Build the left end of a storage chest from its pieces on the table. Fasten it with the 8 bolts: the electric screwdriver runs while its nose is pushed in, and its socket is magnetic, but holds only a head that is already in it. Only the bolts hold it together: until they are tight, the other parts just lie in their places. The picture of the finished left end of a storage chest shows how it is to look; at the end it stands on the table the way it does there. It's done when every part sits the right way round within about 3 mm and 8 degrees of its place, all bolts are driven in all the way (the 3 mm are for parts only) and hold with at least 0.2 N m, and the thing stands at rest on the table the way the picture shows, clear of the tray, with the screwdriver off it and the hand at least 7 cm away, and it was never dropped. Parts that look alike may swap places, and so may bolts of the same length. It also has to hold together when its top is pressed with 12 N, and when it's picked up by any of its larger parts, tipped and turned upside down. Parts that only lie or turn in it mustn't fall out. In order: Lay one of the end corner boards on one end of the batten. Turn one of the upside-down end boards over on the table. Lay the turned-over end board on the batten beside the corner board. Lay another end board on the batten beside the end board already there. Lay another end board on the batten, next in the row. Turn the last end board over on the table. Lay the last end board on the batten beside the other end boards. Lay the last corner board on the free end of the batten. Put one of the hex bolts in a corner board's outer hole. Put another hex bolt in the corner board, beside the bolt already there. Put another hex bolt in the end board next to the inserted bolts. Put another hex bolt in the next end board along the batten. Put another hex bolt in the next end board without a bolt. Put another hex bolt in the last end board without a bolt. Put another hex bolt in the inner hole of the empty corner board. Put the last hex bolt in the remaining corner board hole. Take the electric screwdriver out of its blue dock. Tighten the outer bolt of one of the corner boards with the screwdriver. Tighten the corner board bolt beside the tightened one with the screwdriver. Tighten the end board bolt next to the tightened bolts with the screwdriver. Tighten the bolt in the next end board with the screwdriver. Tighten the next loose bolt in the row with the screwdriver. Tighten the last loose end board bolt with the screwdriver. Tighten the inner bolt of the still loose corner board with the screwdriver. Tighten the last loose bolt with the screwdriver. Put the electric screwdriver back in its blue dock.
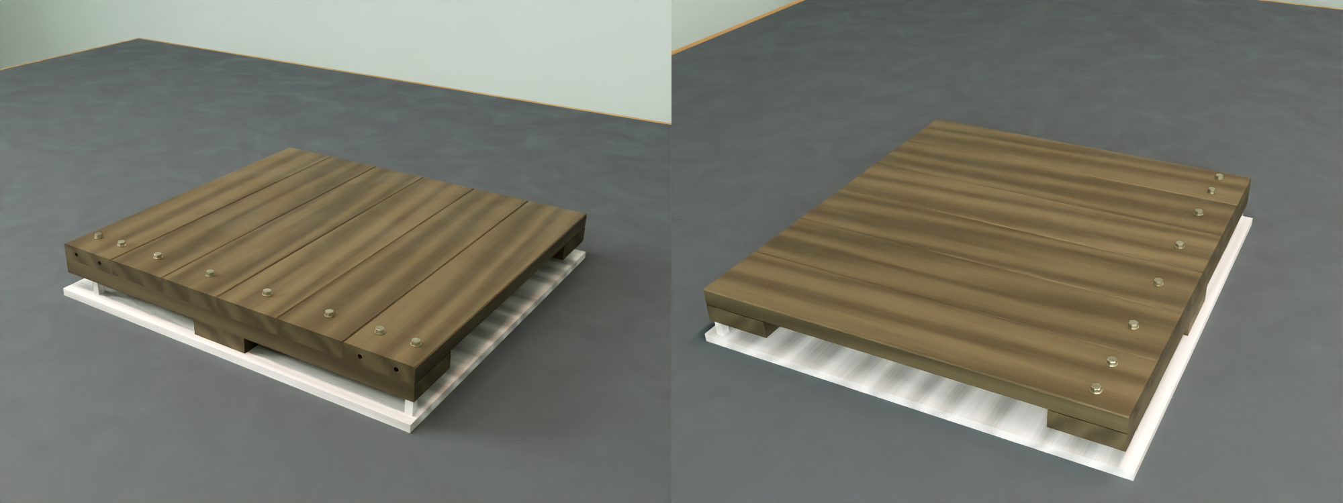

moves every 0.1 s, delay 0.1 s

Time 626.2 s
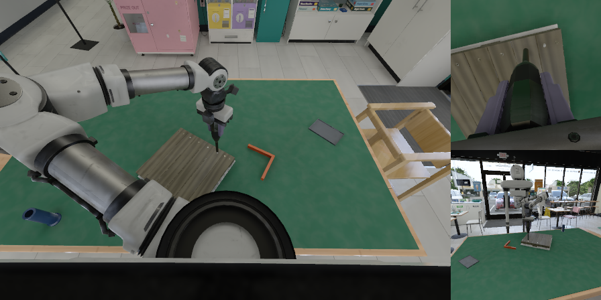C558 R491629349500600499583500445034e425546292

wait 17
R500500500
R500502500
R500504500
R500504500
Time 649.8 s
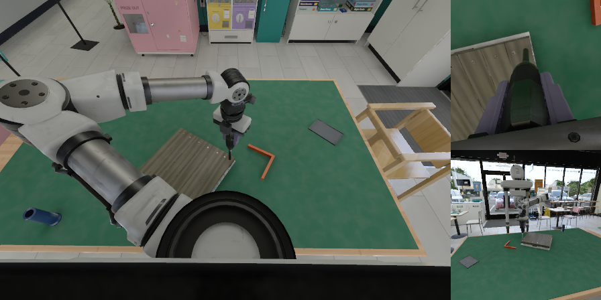C558 R505631341499600499583500445034e427552298

hold
R500503500
R500503500
R500504500
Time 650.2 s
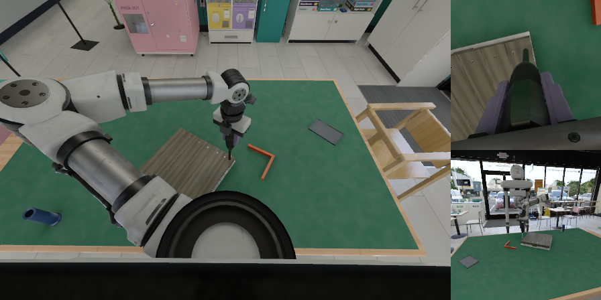C558 R505631341499600499583500445034e427552298

hold
hold
R500503500
R500504500
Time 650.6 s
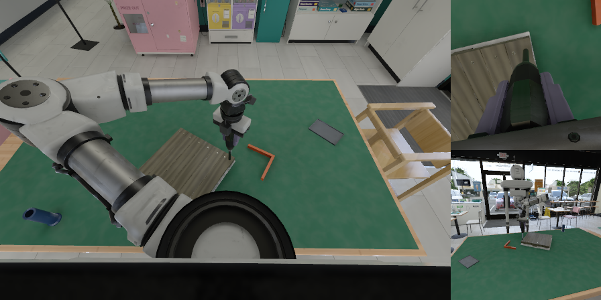C558 R505631341499600499583500445034e427552298

hold
hold
hold
R500504500
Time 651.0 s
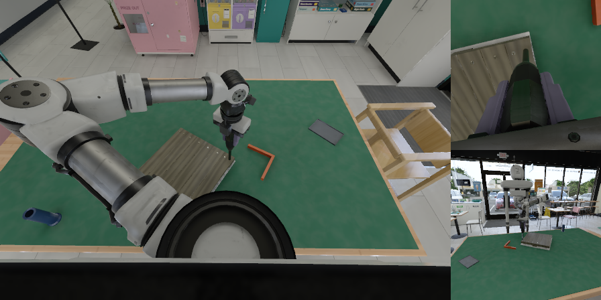C558 R505632341499600499583500445034e427553298

hold
hold
hold
R500504500
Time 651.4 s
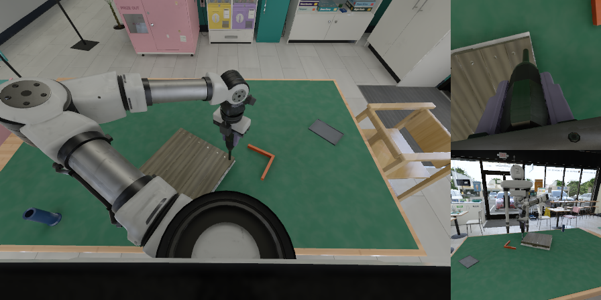C558 R505632341499600499583500445034e427553299

hold
hold
R500504500
hold
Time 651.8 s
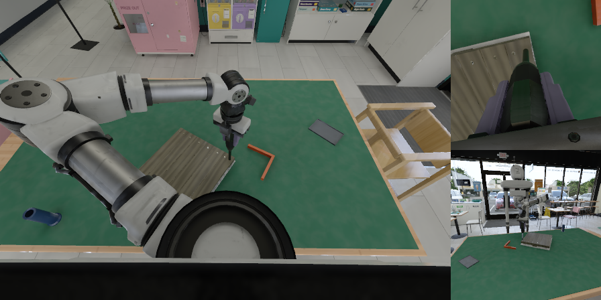C558 R505632341499600499583500445034e427553299

R500504500
hold
R500504500
hold
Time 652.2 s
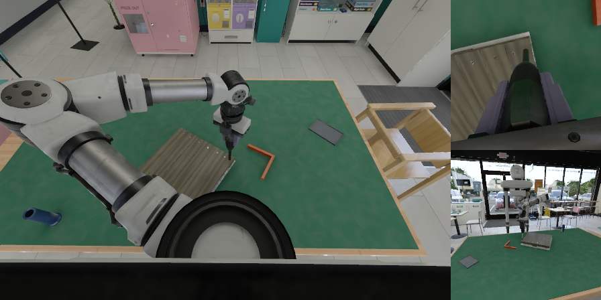C558 R505632341499600499583500445034e427553299

R500505500
hold
R500504500
hold
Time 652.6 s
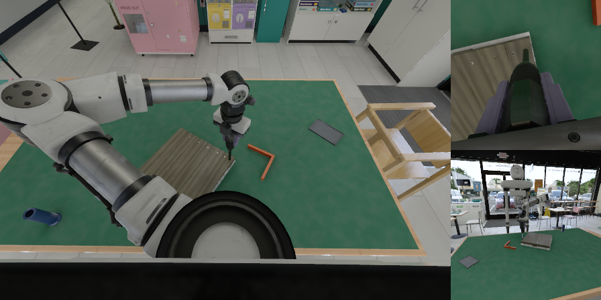C558 R505632341499600499583500445034e427553299

R500504500
hold
R500504500
R500505500
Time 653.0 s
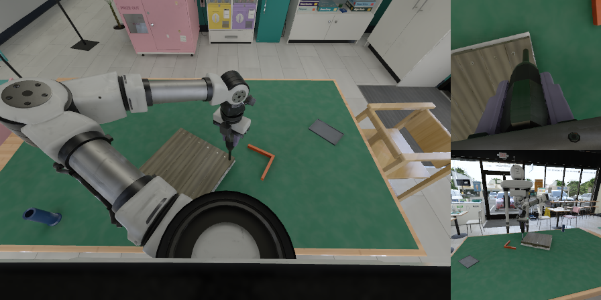C558 R505632341499600499583500445034e427553299

hold
R500504500
hold
R500504500
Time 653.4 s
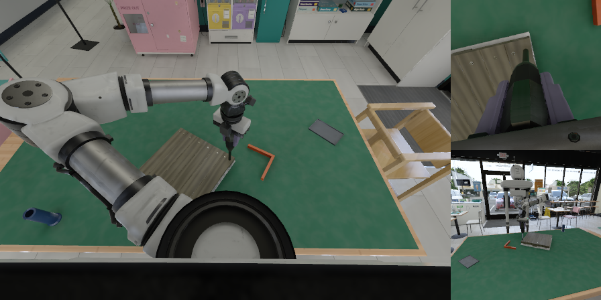C558 R505632341499600499583500445034e427553299

hold
R500504500
hold
R500505500
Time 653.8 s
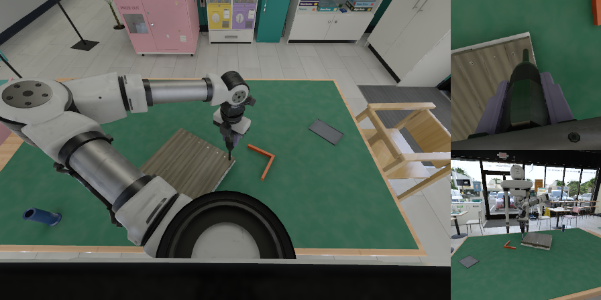C558 R505633341499600499583500445034e427553299

hold
R500504500
hold
hold
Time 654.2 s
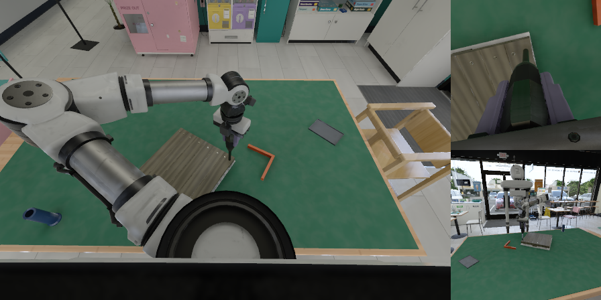C558 R505633341499600499583500445034e427553299

R500504500
hold
R500504500
hold
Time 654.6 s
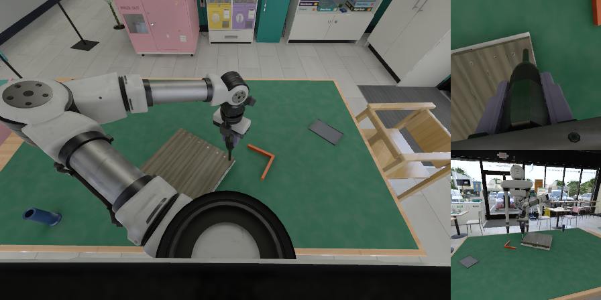C558 R505633341499600499583500445034e427553299

R500504500
R500505500
hold
R500504500
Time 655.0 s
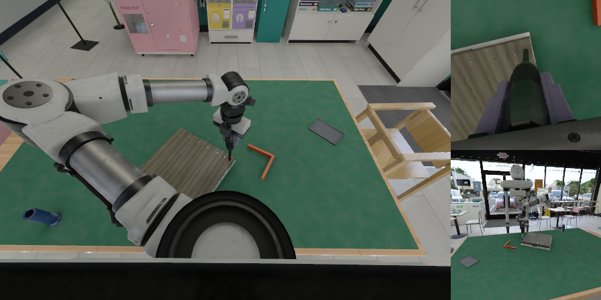C558 R505633341499600499583500445034e427553299

hold
hold
R500504500
hold
